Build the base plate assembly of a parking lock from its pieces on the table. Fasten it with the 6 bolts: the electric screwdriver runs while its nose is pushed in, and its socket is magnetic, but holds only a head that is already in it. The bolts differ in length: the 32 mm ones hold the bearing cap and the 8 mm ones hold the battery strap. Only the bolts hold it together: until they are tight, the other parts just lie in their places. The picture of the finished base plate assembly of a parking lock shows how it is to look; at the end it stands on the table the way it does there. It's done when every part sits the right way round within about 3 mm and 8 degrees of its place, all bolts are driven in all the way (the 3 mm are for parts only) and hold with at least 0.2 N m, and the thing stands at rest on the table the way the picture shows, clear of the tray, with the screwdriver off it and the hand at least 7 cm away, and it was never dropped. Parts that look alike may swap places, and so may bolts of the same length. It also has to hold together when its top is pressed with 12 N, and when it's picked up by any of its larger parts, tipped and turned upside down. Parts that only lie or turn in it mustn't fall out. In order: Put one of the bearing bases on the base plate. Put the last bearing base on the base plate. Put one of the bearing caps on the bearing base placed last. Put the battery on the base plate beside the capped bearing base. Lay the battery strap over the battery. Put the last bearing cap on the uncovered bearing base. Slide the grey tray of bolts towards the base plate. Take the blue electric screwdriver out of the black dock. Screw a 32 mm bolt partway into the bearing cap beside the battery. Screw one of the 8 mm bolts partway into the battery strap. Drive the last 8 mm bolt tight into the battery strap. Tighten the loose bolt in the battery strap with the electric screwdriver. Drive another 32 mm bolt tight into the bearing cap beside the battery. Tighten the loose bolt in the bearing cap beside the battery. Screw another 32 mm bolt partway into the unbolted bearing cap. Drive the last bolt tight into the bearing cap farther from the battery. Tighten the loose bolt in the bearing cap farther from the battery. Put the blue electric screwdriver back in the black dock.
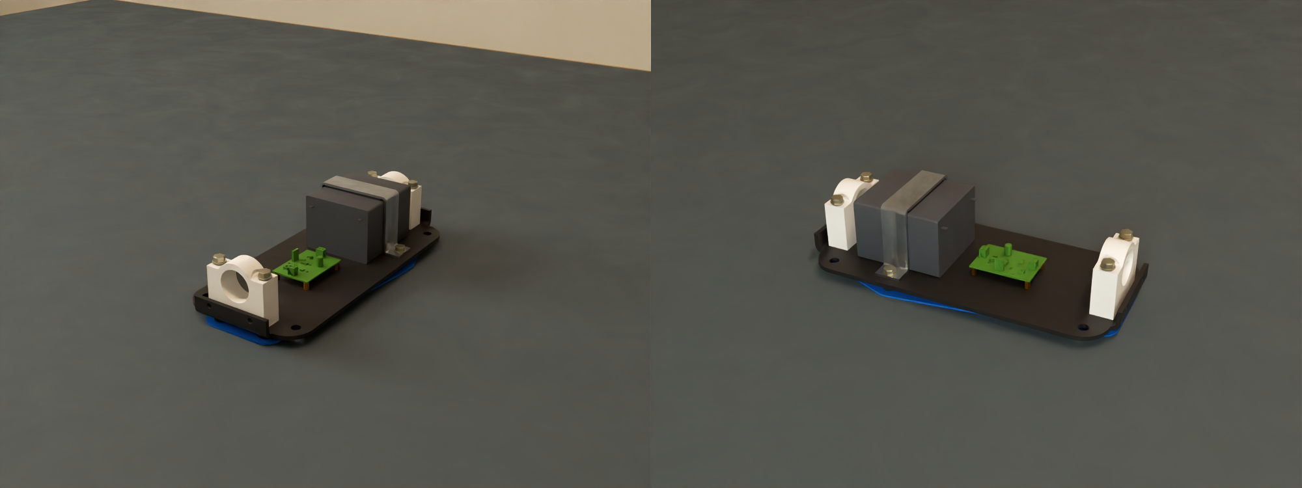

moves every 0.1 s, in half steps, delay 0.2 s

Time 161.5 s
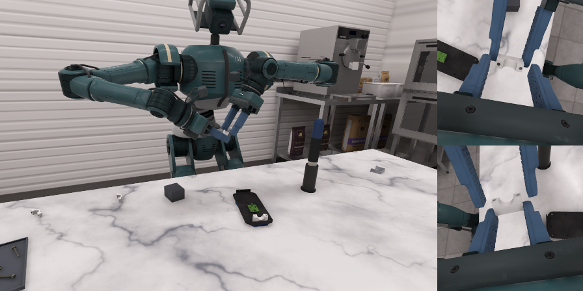C518 R505547431579550535541500409034e393511441 L507544432454587480460500591050e595499484

L500502500
L500500500500500500460
L500500500500500500460
L500500500500500500460
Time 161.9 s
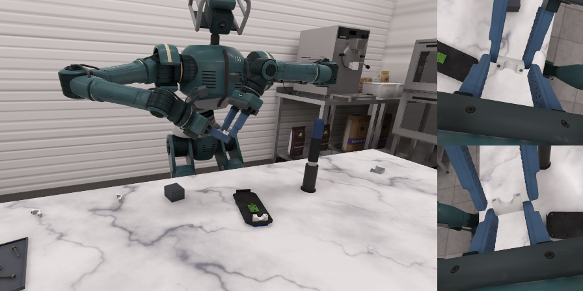C518 R505547431579550535541500409034e393511441 L507544432454587480460500591050e595499484

L500500500500500500464
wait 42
R500500500500500500515
R500500500500500500514
hold
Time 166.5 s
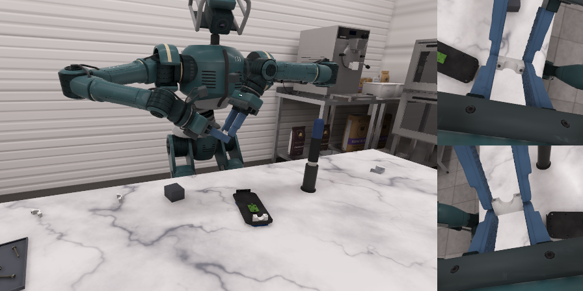C518 R505547431579550535541500409034e393511441 L507544432454587480459500591034e595499484

hold
R498500500
R494496497
R487492493
